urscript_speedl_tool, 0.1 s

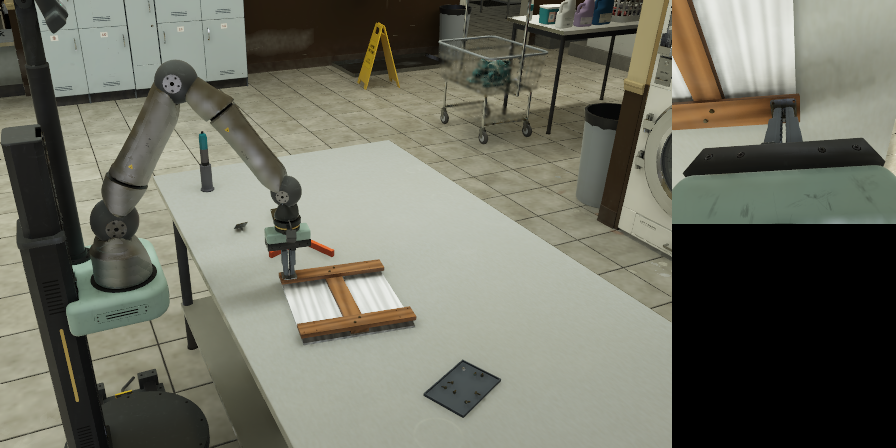R -119 874 1457, 0 100 0, -96 0 -27, 5. Base. Camera 919, 0 45 89, 100 0 0

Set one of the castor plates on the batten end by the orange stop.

speedl(in_tool([0.000, 0.000, 0.000, 0.00, 0.00, 0.00]), a=5)
rq_move(212)
set_base([0.000, 0.000, 0.00])
